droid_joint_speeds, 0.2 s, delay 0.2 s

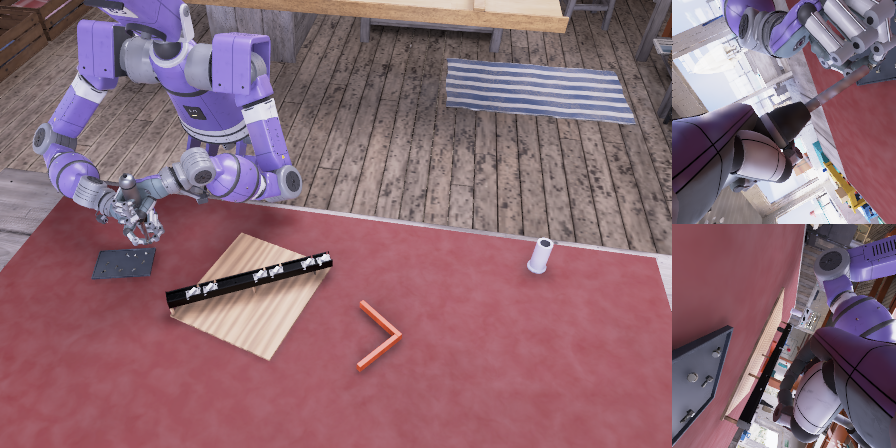R joints 58 39 -53 112 93 -26 -130, 484 42 80, 78 56 -26, -58 81 0, 0, tips 17 39 107, 19 51 108, 7 45 64, -10 42 57. L joints 54 24 -19 125 55 -59 -96, 550 33 213, 94 -25 -24, 28 96 9, 0, tips 36 -66 101, 20 -35 72, 5 -34 71, -9 -30 67. Torso joints 356. Base. Camera 1317 710 1082, -70 -15 -70, -21 98 -1

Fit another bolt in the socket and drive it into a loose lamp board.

[0.00, 0.00, 0.00, 0.00, 0.01, 0.00, -0.01, 1.00, 0.000, 0.000, 0.000, 0.000, 0.000, 0.000, 0.000, 0.000, 0.000, 0.000, 0.000, 0.000, -0.01, -0.01, -0.02, -0.02, -0.02, 0.02, -0.01, 1.00, -0.001, 0.003, 0.006, 0.000, 0.000, 0.005, 0.000, 0.000, 0.000, 0.000, 0.000, 0.000, 0.000, 0.000, 0.000, 0.00]
